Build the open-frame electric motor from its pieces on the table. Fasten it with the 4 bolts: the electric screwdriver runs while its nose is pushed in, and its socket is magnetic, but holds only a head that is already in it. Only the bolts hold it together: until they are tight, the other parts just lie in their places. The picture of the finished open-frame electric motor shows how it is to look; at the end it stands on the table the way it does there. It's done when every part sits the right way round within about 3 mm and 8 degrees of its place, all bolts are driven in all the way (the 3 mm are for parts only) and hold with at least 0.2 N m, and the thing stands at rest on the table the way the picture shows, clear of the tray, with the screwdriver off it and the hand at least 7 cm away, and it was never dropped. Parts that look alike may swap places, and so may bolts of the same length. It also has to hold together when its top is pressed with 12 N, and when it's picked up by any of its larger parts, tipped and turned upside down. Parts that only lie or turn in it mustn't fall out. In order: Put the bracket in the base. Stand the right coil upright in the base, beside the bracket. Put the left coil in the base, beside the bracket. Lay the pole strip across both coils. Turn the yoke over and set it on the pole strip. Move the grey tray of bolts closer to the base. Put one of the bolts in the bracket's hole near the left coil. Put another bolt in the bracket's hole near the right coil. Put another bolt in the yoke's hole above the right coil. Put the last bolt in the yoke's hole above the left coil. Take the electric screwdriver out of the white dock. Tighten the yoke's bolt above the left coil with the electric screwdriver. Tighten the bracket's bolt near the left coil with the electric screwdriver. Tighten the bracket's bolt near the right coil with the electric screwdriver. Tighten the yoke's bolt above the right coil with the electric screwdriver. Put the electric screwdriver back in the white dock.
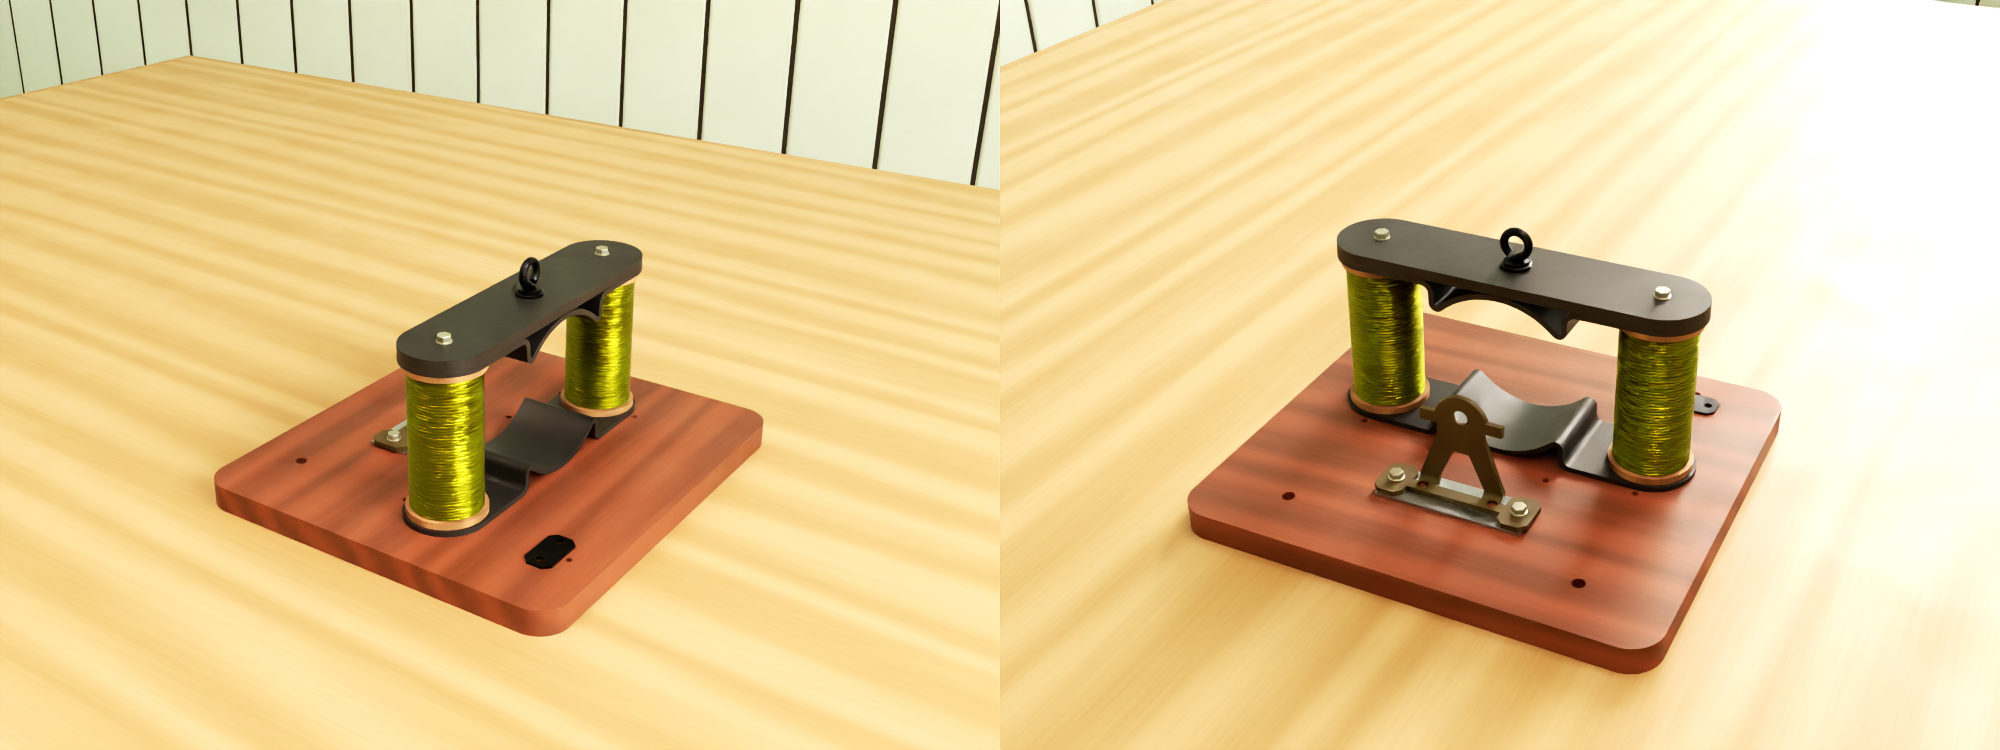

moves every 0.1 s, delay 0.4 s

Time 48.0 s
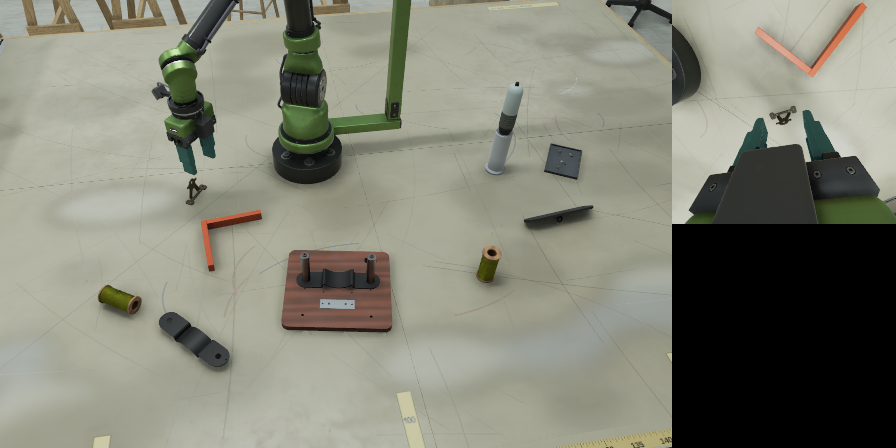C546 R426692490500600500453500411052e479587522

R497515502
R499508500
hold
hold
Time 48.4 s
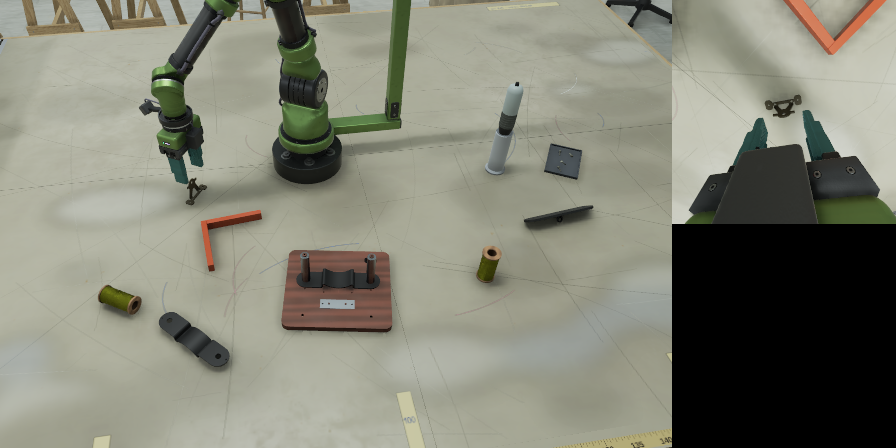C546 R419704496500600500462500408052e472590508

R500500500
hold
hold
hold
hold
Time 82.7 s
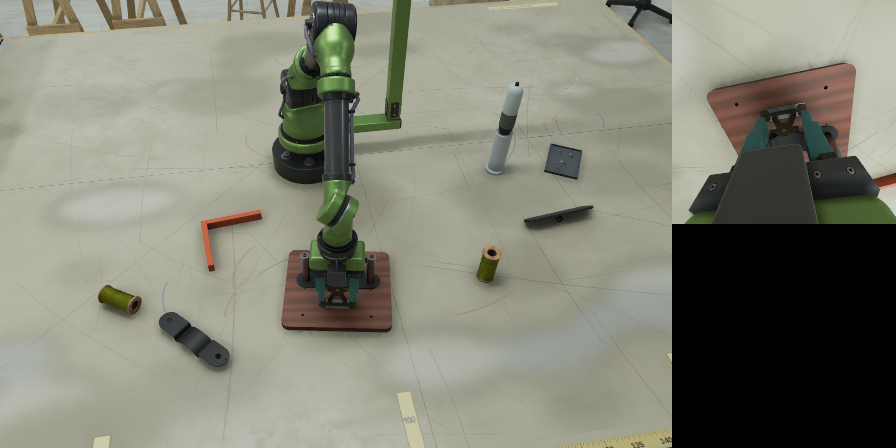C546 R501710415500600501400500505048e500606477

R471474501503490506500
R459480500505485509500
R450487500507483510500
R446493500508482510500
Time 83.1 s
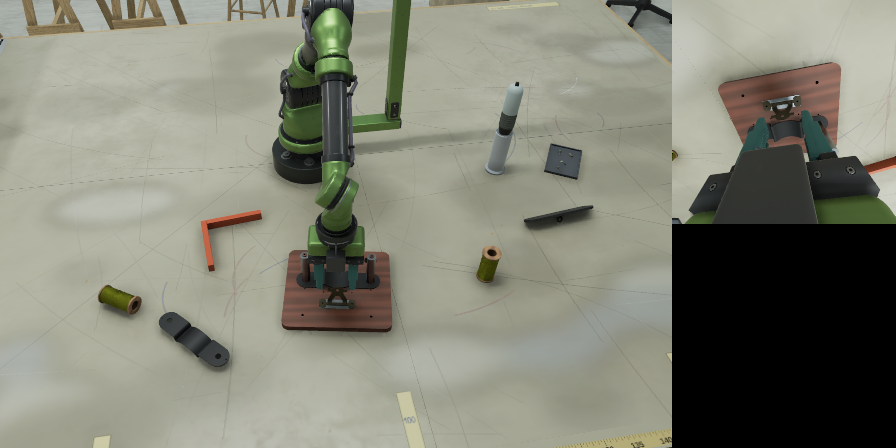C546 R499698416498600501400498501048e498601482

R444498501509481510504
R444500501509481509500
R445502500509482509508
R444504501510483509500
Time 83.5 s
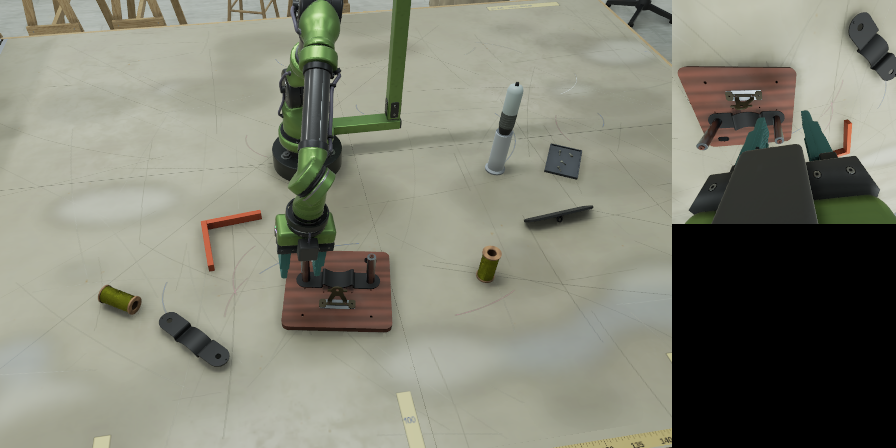C546 R481692416485599507403487480048e495601482

R444505501511483509500
R445505499512483509500
R446505498512483508500
R445505499513483508500
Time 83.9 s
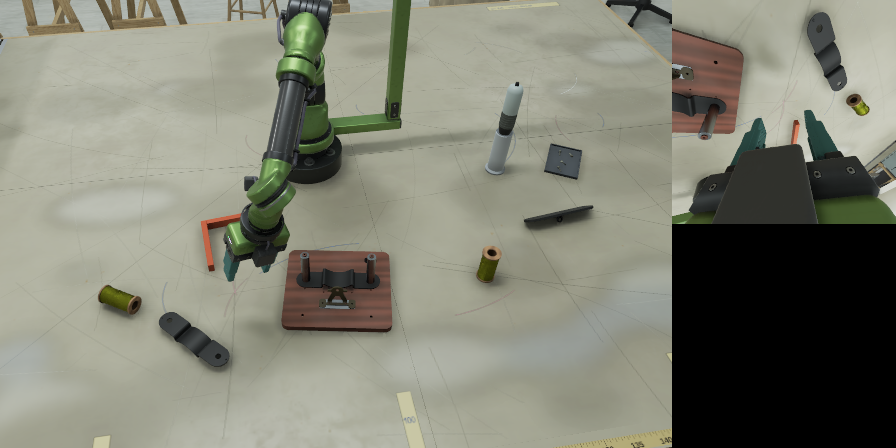C546 R454693416467593515417479449056e489605476

R445506498514484508500
R446508498514485507500
R448510499514486506500
R452511500513487506500
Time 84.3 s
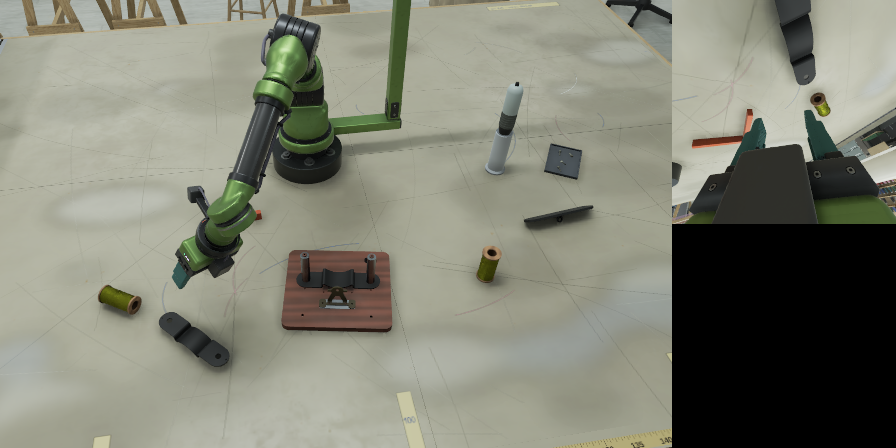C546 R430695416452585522436483426056e483611468

R460512501510490505500
R470512501507493503500
R480512501
R490511501501499501500
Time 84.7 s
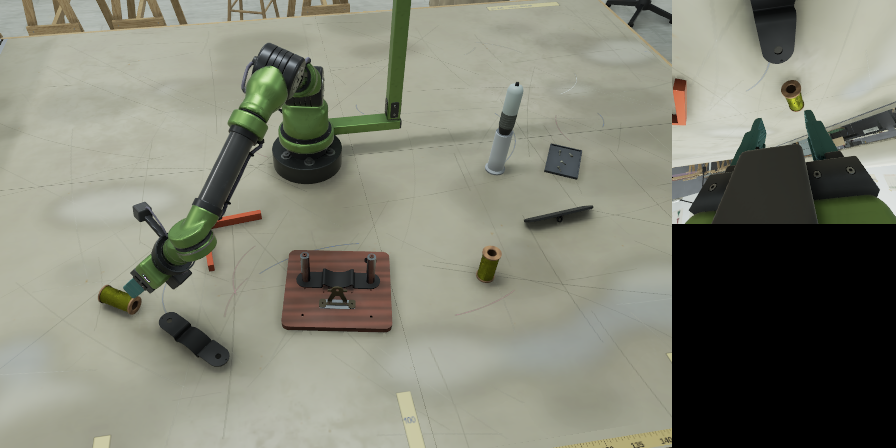C546 R407699416439574528454495411056e476621461

R497508500
hold
hold
hold
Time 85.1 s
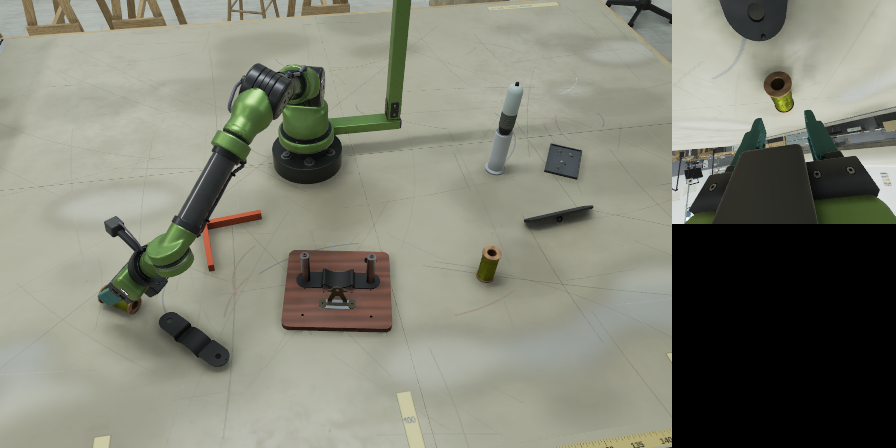C546 R398704417436571529459500409056e472626459

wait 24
R499503501
R499508501
R498514502
R496519502
R496519502
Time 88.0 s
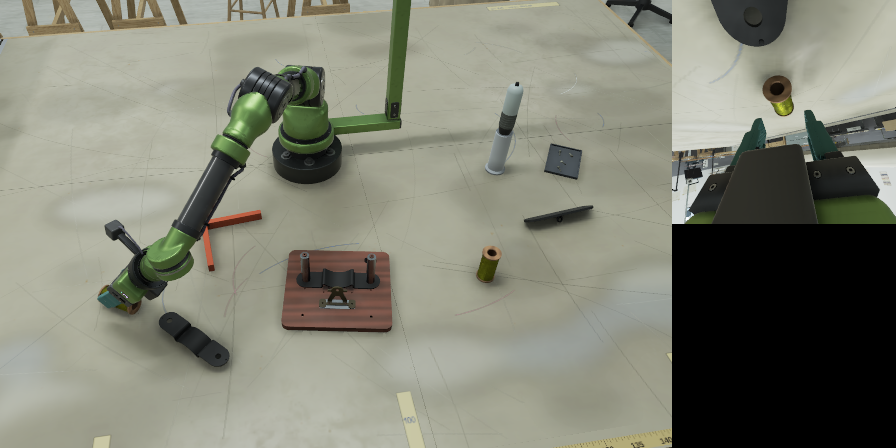C546 R398705417435571529460500409056e472628458

R497515502
R498508501
hold
hold
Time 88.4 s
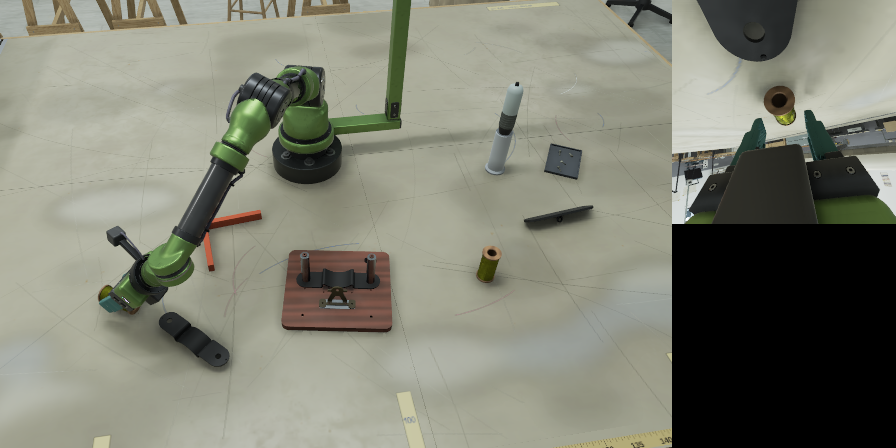C546 R397711418435571529460500409056e471630457

R500500500500500500460
R500500500500500500460
R500500500500500500460
hold
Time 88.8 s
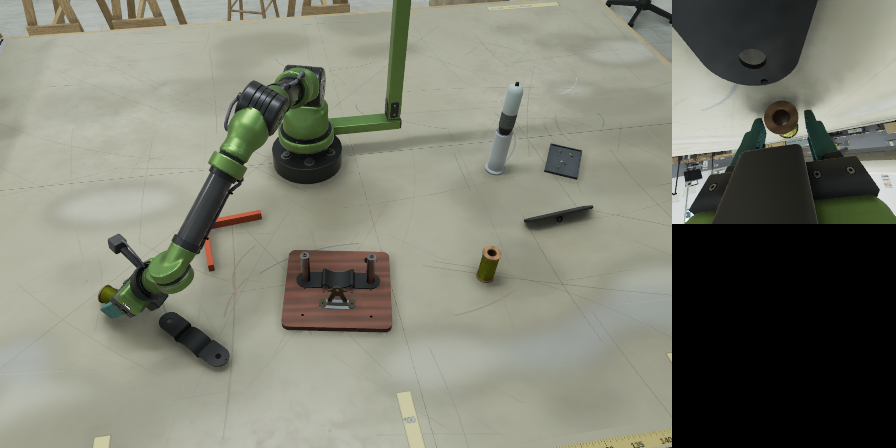C546 R396715418435571529460500409056e470632456

R500500500500500500460
R500500500500500500467
hold
hold
hold
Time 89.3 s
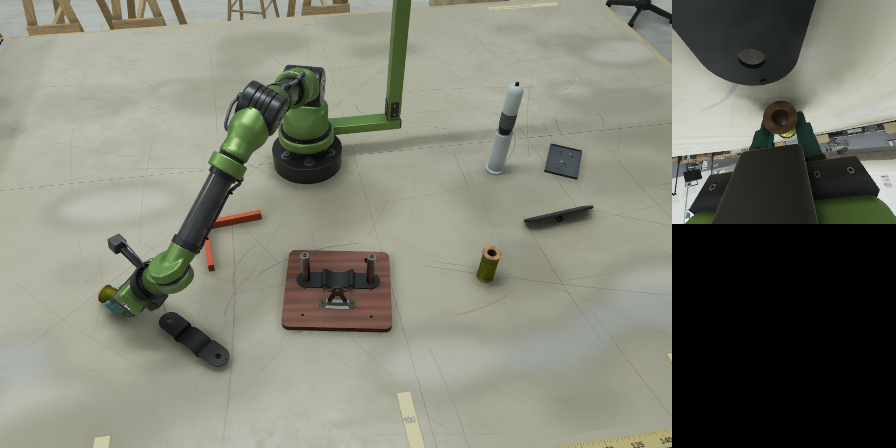C546 R396715418435571529460500409032e470632456

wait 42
R501496500
R501490500
R505479501498501500500
R511470501495503501500
R523466501488506501500
R535467502481510501500
R544470503477513501500
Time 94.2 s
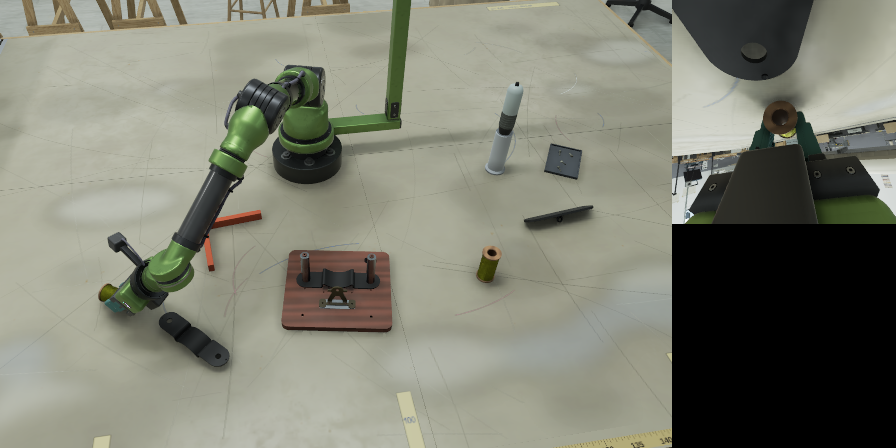C546 R396713418435571529460500409032e470631456

R548474503476515501500
R551478504476516499500
R553480504476516498500
R554482504477516497500
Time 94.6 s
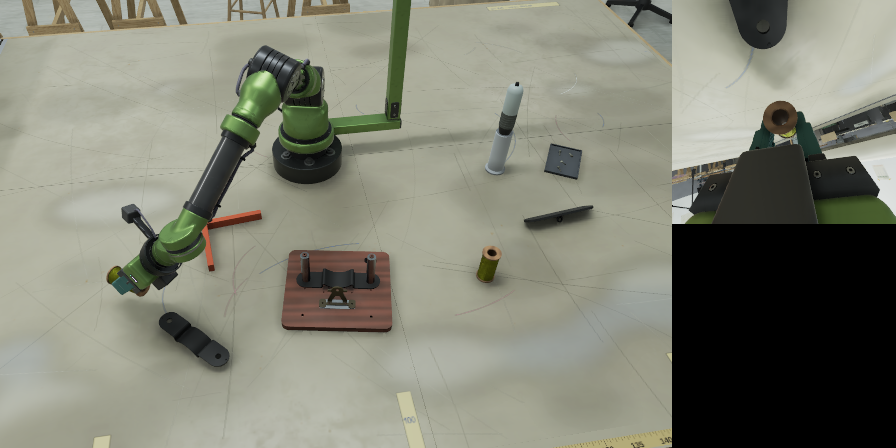C546 R406700419436574521452484414032e477618464

R554485505477516496500
R554487505477516495500
R555487504477517495500
R555487502478517494500
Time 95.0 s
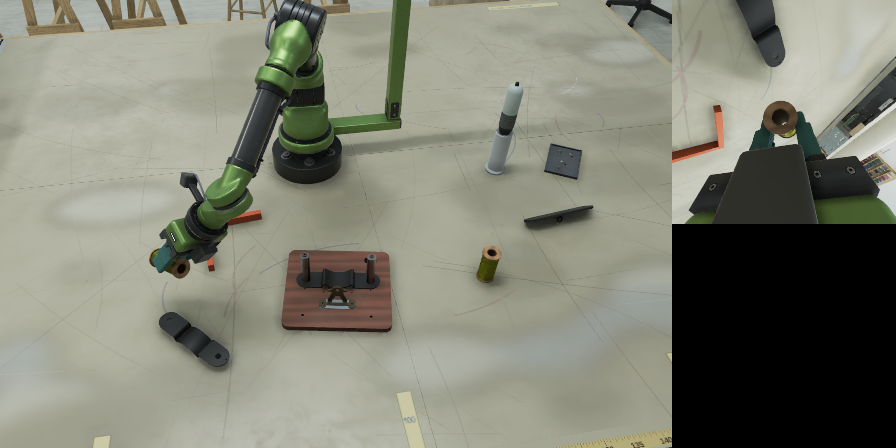C546 R430689420441580505433454442032e491601481

R555488502478517492500
R555489502479517491500
R555490503479516490500
R555492504479517489500
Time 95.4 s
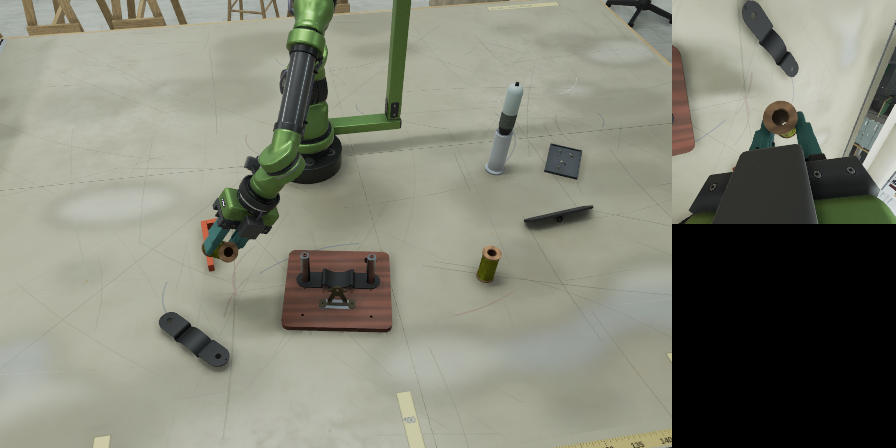C546 R451683422445583492421445474032e495595492

R556494505480517489500
R557496505481517488500
R557499504481517486500
R553504504483516486500
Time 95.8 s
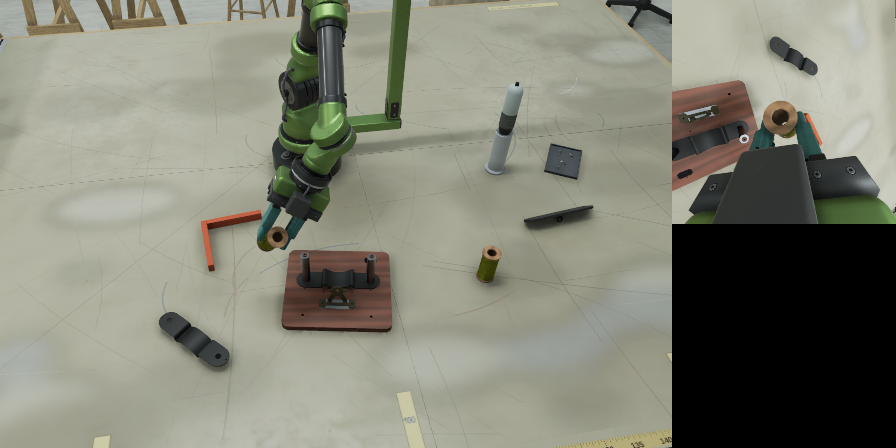C546 R475679423452585477412453511032e497591503

R548509504485514488500
R536515503489510491500
R523520503493505494500
R511519502497503497500e515505497
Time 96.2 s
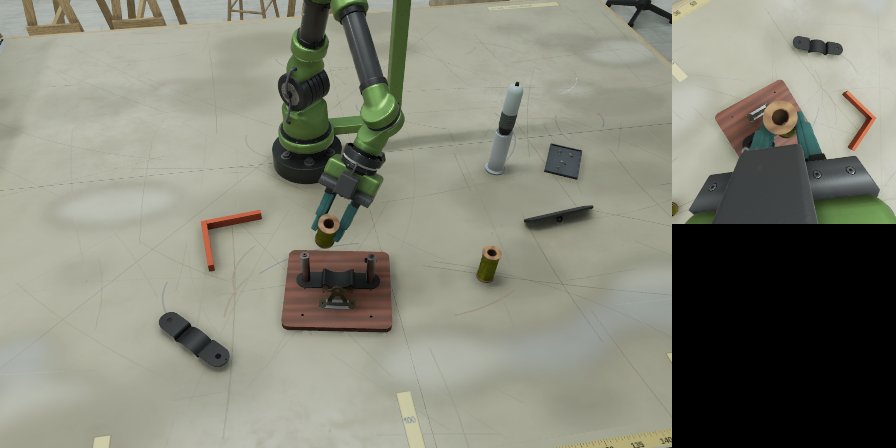C546 R500677424460584463413478544032e499590509

R504513500
R501506499500500499500
R499502500
hold
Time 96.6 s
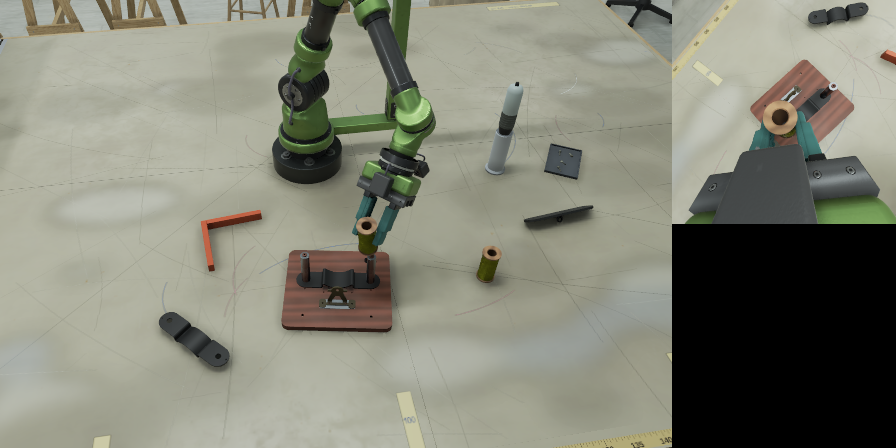C546 R516685426465582455420499559032e507592507

hold
hold
hold
hold
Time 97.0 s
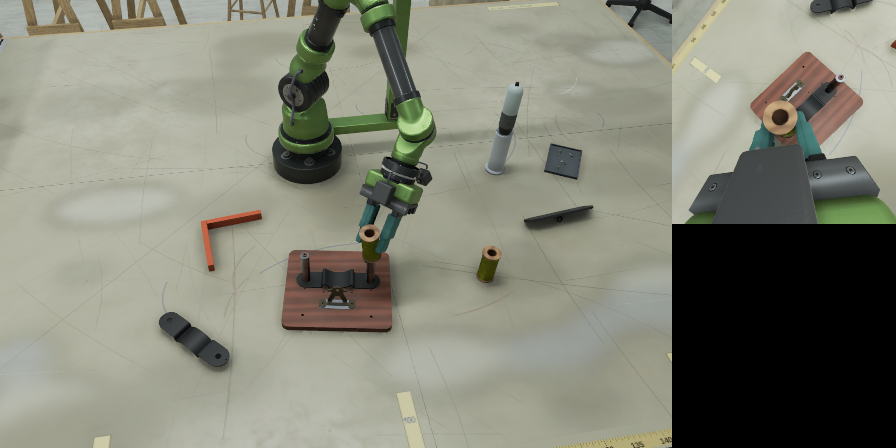C546 R517687426466583455420500560032e508593507

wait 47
R500500500
R500503500499500501500
R500504500
R500504500
hold
R501501501
hold
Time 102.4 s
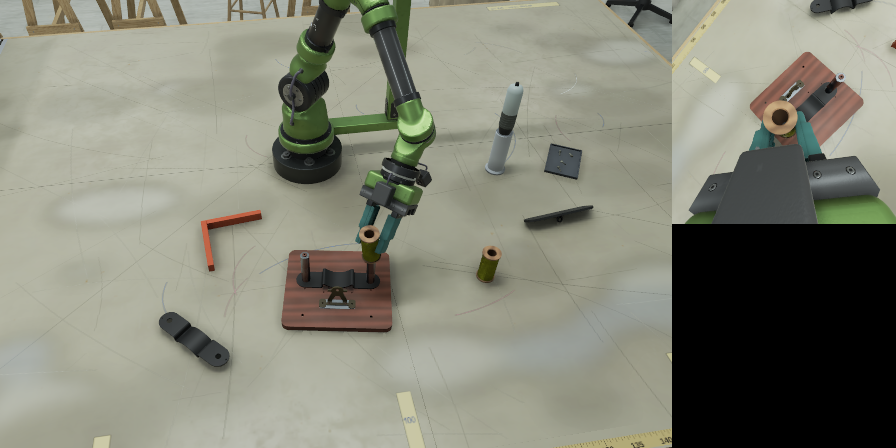C546 R517689426465582454420500560032e509593507

R501500502
R501501502499500500500
R501501502498500501500
R501502502496500503500
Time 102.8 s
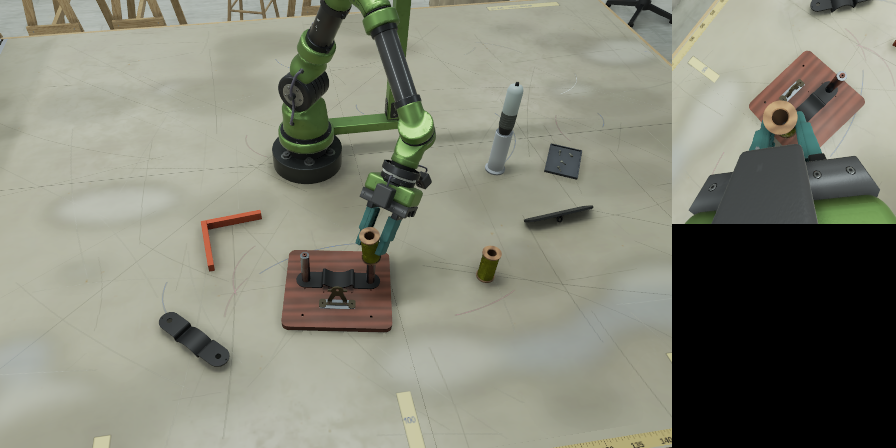C546 R517689426465582454420500560032e510593506

R501502502494500504500
R501502502494500505500
R501502502494500505500e507503499
R501503501495500504500
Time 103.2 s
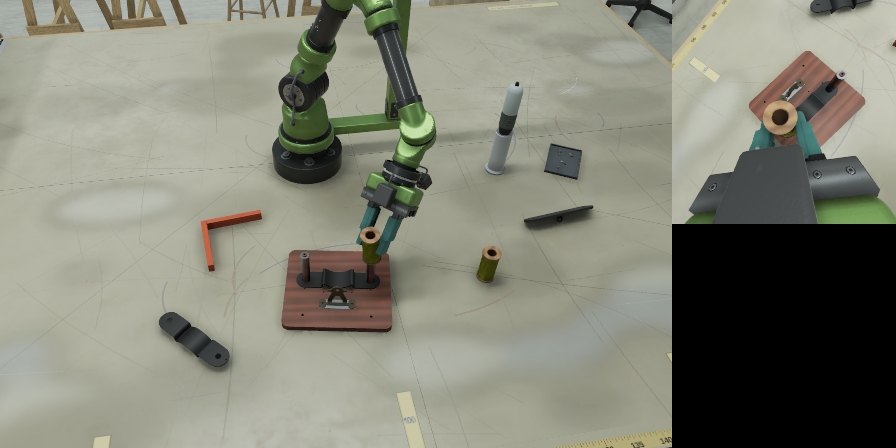C546 R517690427463579451420500560032e511594507

R501503501497500502500
R501503500498500501500e501501497
R500501500
hold
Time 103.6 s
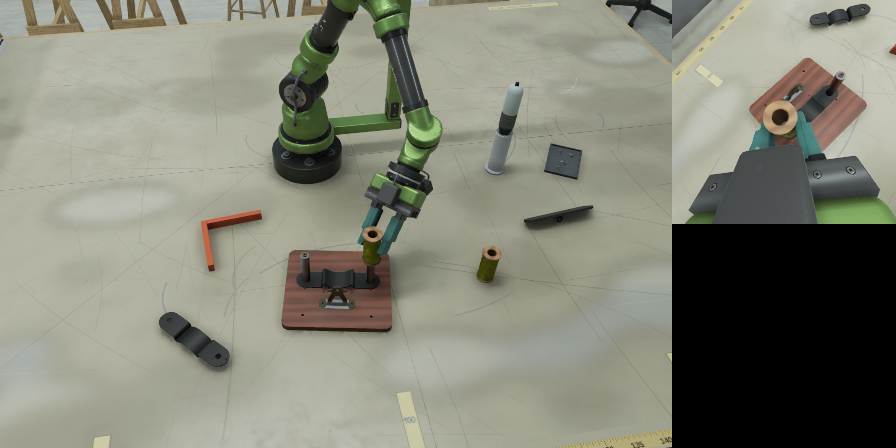C546 R518691427459573445420500560032e514595507

hold
hold
hold
hold
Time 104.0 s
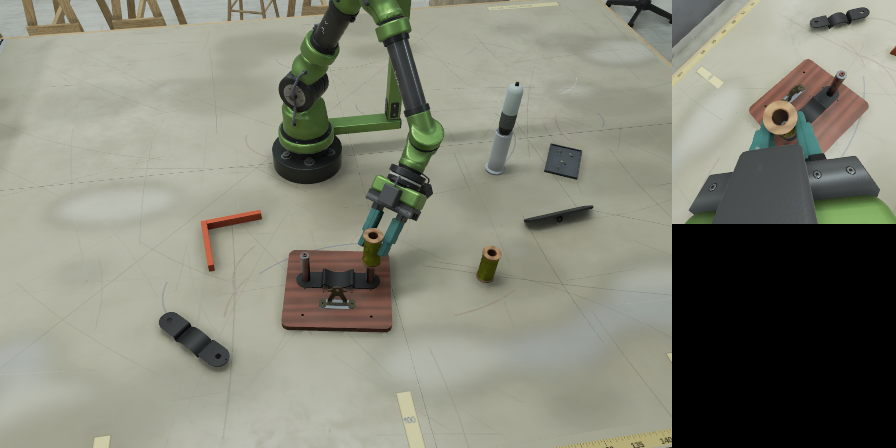C546 R518692427458571443420500560032e515595506

hold
hold
hold
R500500500
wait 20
R500500500
R500504500
R501509500
R500517500e507506490
R500522501
R499524500
R499523500
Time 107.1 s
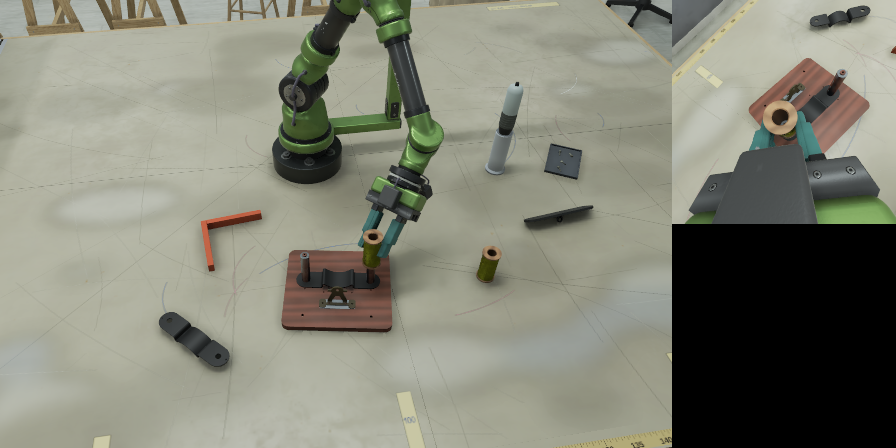C546 R518694427458571443420500560032e516596506

R499517500
R500510500
R500504500
R500502500
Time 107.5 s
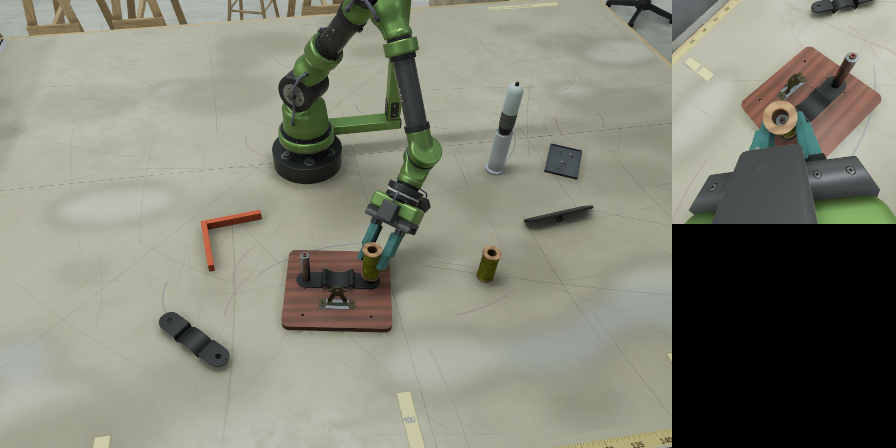C546 R518703427458571443420500560032e520600502

hold
hold
hold
hold
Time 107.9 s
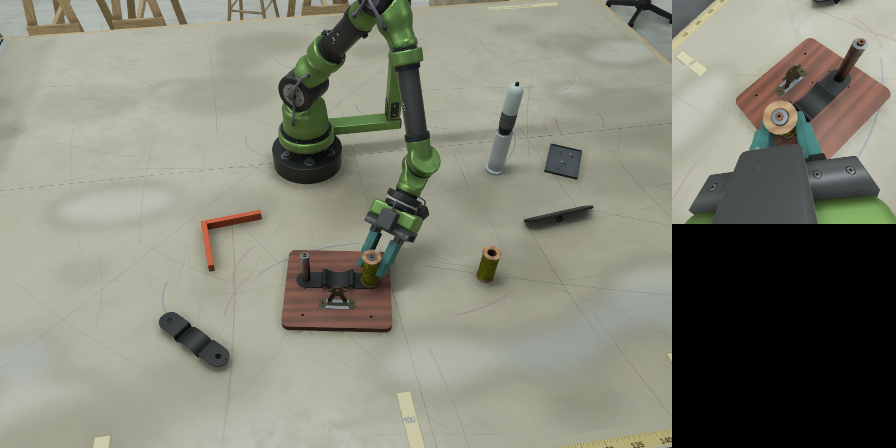C546 R518707427458571443420500560032e524602500

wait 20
R500501500500500500520
hold
hold
hold
hold
hold
hold
hold
hold
hold
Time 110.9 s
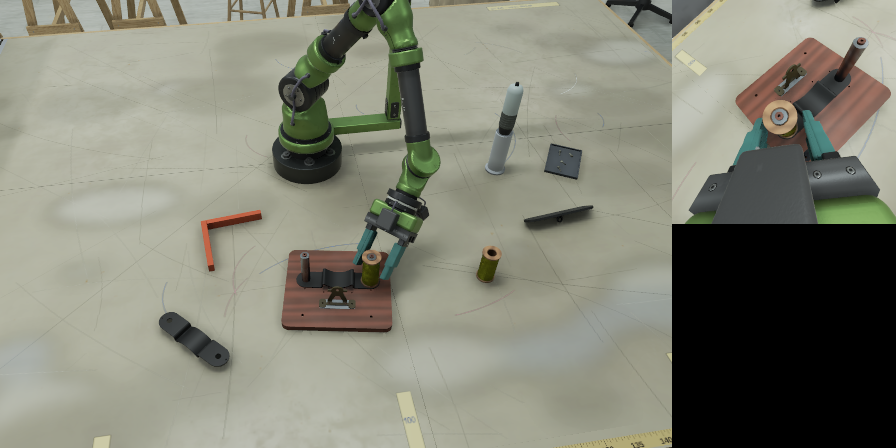C546 R518708427458571443420500560052e524603500

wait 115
R501497501
R502493503
R504487506
R506481509
R511476511503499499500
R517472512507498497504
R526470510511497495500
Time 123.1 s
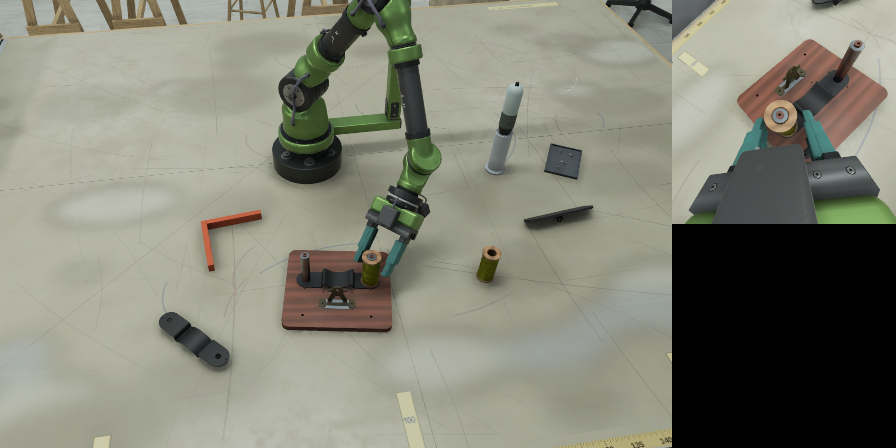C546 R518706428458571443420500560052e523602500

R535471507515496493500
R542476504517496492500
R547481502517495492500
R550490501517494492500
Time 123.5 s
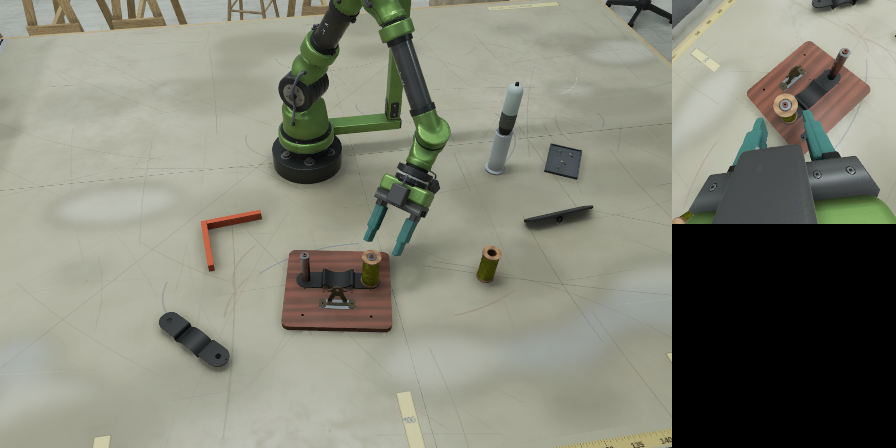C546 R526693433463577449418498557052e513594507

R552498500516494491500
R552506498516494490500
R551513497516494490500
R545519497515494491500
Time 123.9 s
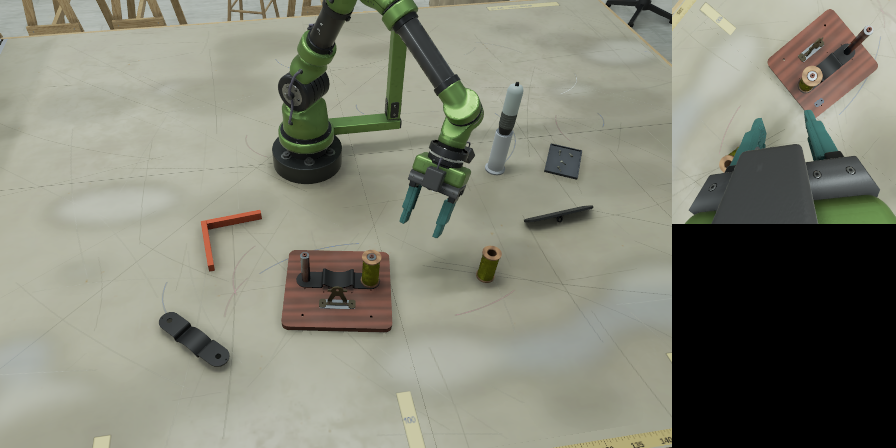C546 R543684435474590466414495552056e511594505

R537522498513495491500
R527523499509496493500
R518523498506497495500
R510519498
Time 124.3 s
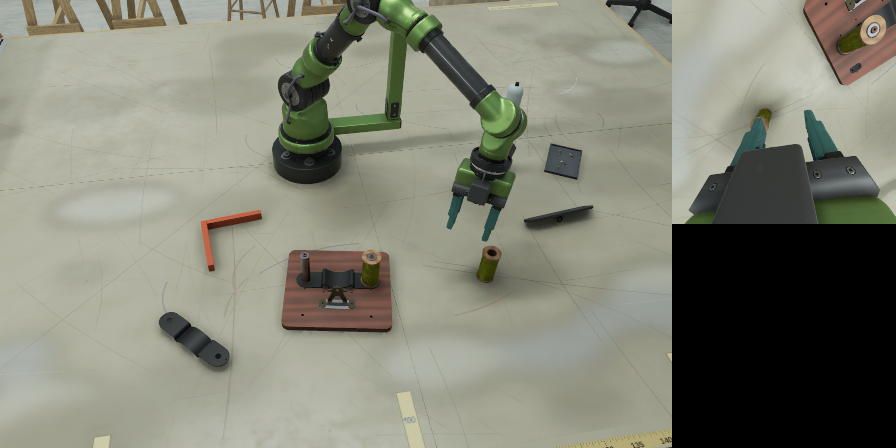C546 R565688434490599487410496543056e519602494

R505513498
R502507500500500499500
hold
hold
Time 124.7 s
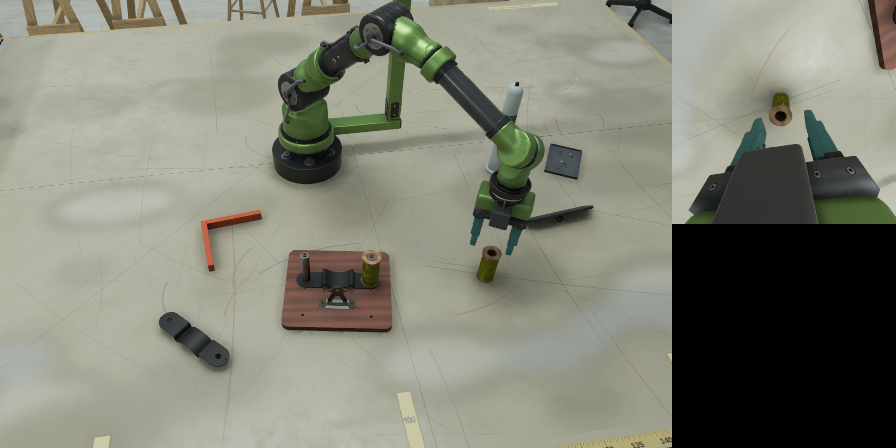C546 R576698433499600500407499538056e525613483

hold
hold
hold
hold
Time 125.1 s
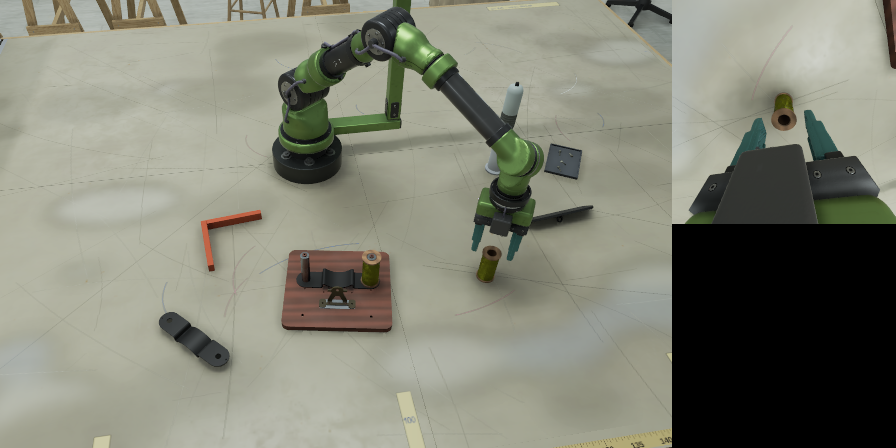C546 R577700433500600500407500538056e525613483

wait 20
R500503500
R500508500
R500514500
R501519501
R501519501
R501513500
R500507499
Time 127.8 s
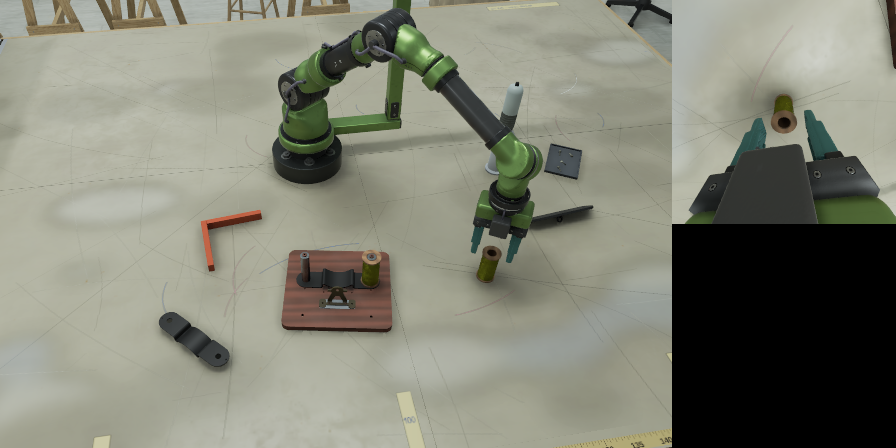C546 R577703433500600500407500538056e526614482

hold
R500500500
R500500500500500500460
R500500500500500500460
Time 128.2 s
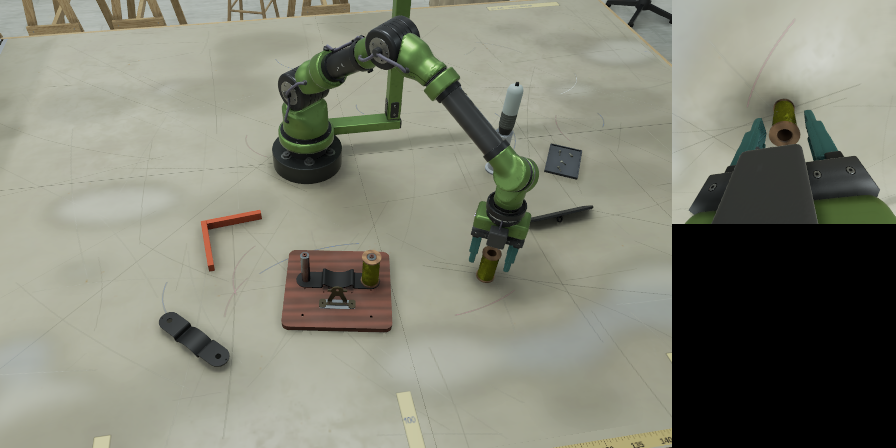C546 R577709433500600500407500538056e527617481

R500500500500500500460
hold
R500500500500500500460
R500500500500500500464
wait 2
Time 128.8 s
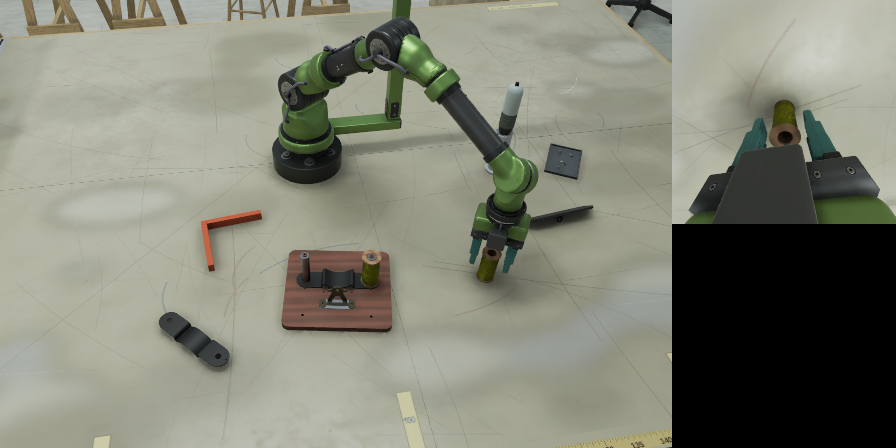C546 R577709433500600500407500538046e527617481

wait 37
R500498500
R500494500
R498487499
R492481499500499500500
R483479499500498501500
R473477499500497502500
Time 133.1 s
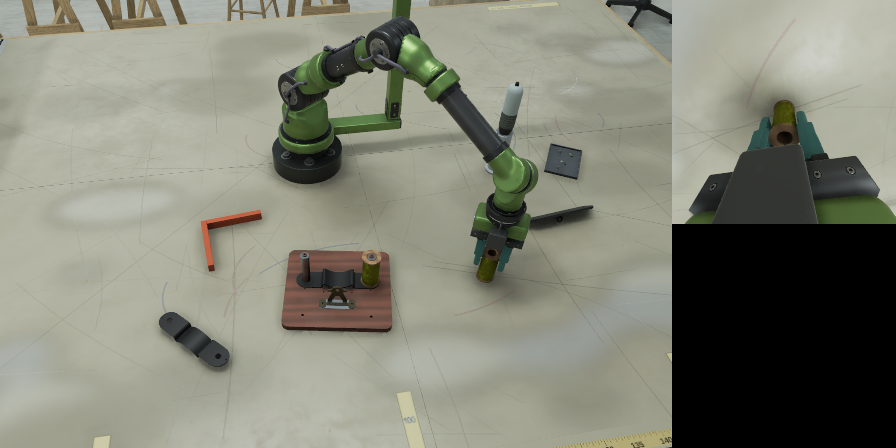C546 R577708433500600500407500538036e527616481

R463476498500496502500
R457475498500494503500
R454476497501494503500
R452477497501494503500
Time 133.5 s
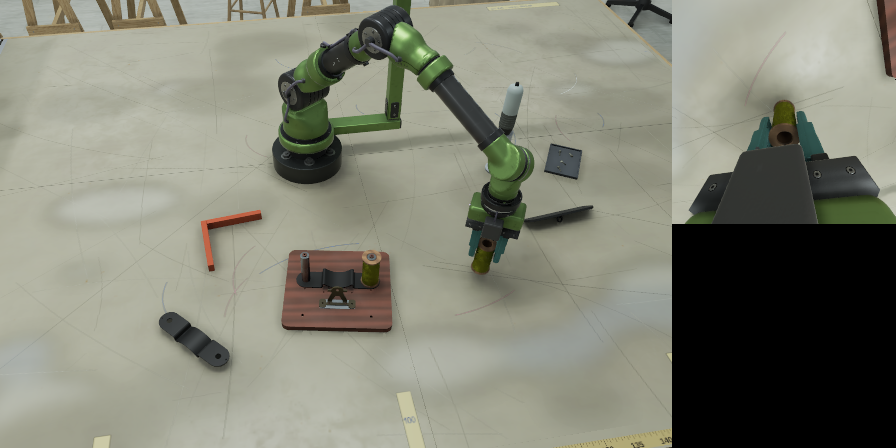C546 R570700433499600500406499535036e522610484

R450479497501494503500
R450480497500494503500
R450482497500494503500
R450483498501494503500
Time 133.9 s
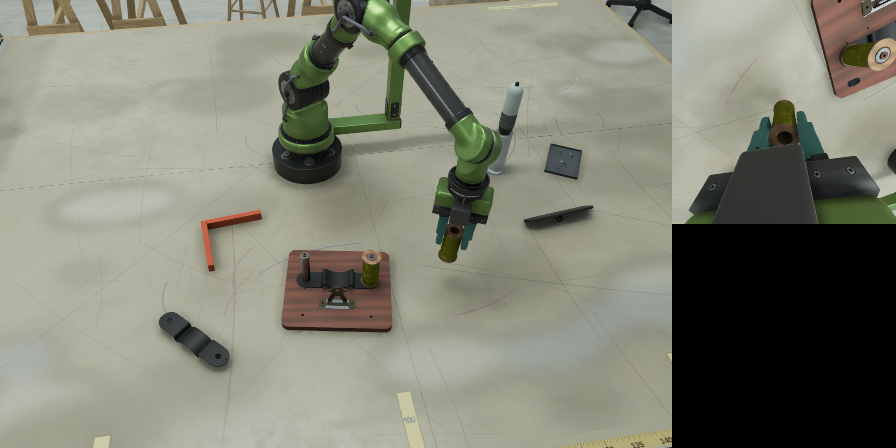C546 R553691432496600500404496528036e513603487

R449484498501494503500
R449486497501494503500
R449488497501494504500
R448490498501494504500
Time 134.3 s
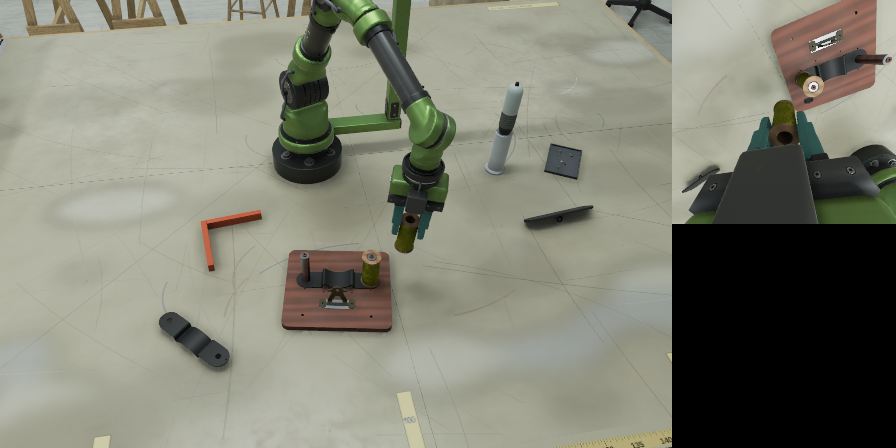C546 R531683431492600500402492519036e503596493

R449495498501494503500
R453502497501494502500
R461510497501496502500
R475518499501497502500
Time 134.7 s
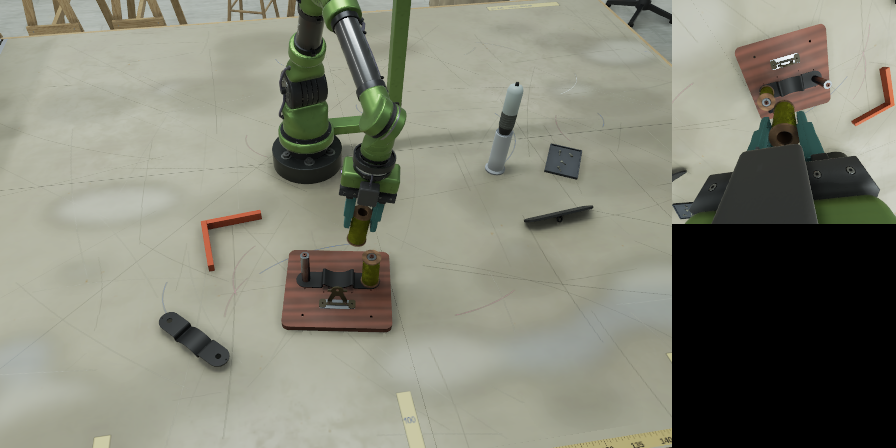C546 R506677430487599500401487509036e493592499

R487520500
R495515501
R499508500
hold
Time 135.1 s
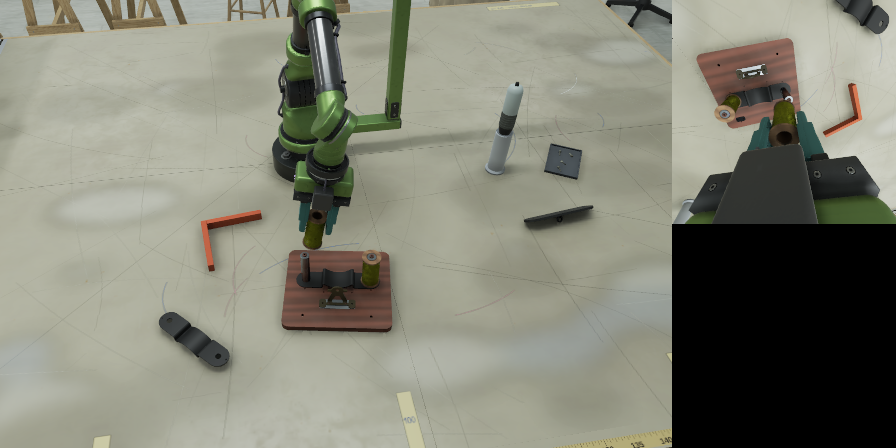C546 R490681429484599501401484501036e490592499

hold
hold
hold
hold
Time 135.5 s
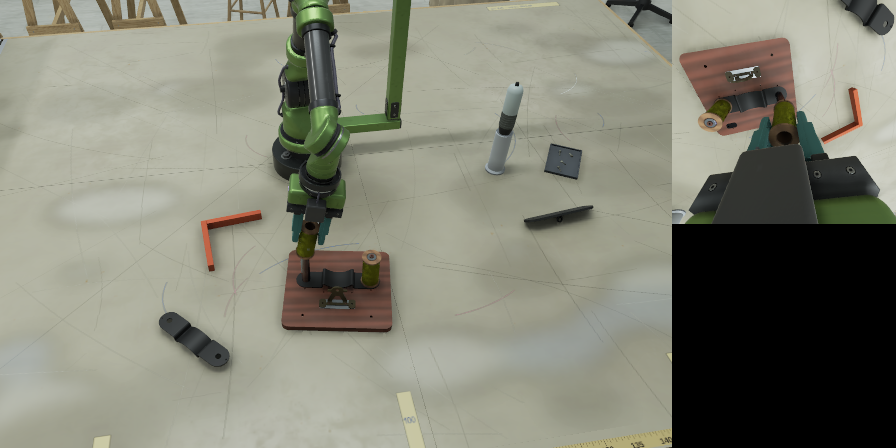C546 R488685429484599501401484501036e490592497

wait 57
R500501500
R500503501
R500505501
R500504500
R500502499
hold
R499500500
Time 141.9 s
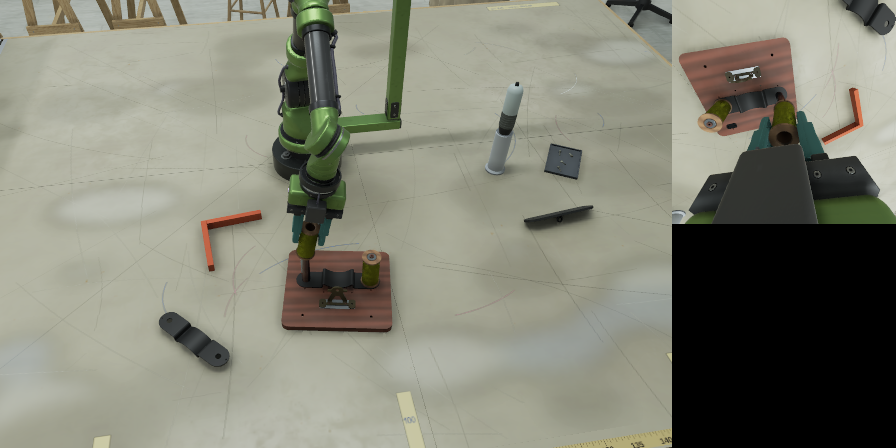C546 R488686430484599501401484501036e490592497

R498500500
R498500500500500499500
R498501500500500497500
R498501500500500496500
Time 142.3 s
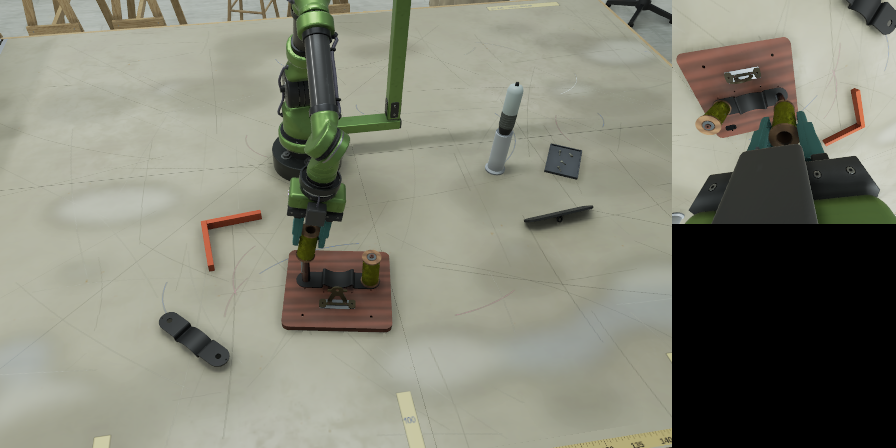C546 R488688429484599501401484501036e491593496

R497502501500500494500
R497502501500500493500
R497502500500500492500
R498503499500500494500
